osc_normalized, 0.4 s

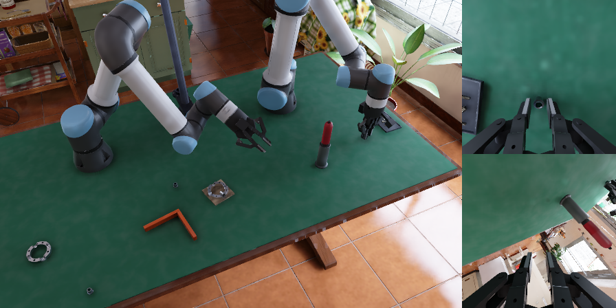R 405 162 910, 68 51 -53, -22 83 50, 22. L 411 630 794, 0 1 -100, 26 -97 -1, 26. Camera 1264 -281 1825, -66 25 -71, 38 92 -4

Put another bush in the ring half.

[0.000, 0.000, 0.000, 0.000, 0.000, 0.000, 0.48, -0.001, -0.002, 0.007, 0.000, 0.000, 0.000, 0.79]
